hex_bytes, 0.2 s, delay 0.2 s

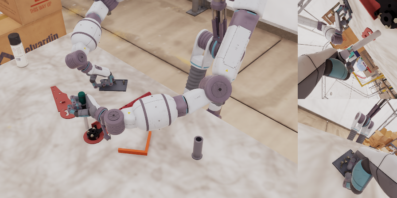R -280 1204 1467, 0 100 0, 97 0 25, 4, tips 24 41 133, 26 76 135, 9 54 92. L -389 998 1097, -100 -5 -3, 3 5 -100, 0, tips 47 -77 128, 30 -52 80, 7 -50 80. Base. Camera 1970, -2 66 75, 100 3 0

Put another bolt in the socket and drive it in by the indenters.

800800800800800800FFF7FB80D80B7FD7FC80D8008017D6800800800800800800FFF800800800800800800800800800800800800
